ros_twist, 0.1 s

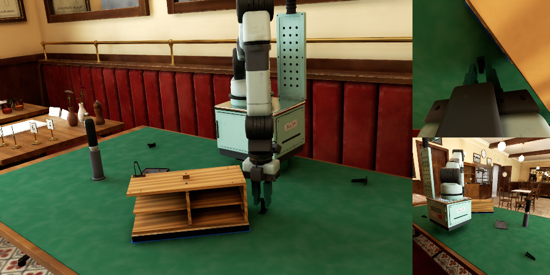R 295 213 37, 0 0 -100, 26 -97 0, 22. Camera 1178 846 573, -69 -66 -30, -67 74 -8

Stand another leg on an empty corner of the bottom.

twist: {linear: {x: 0.000, y: 0.000, z: 0.000}, angular: {x: 0.00, y: 0.00, z: 0.00}}
gripper: {position: 0.016}
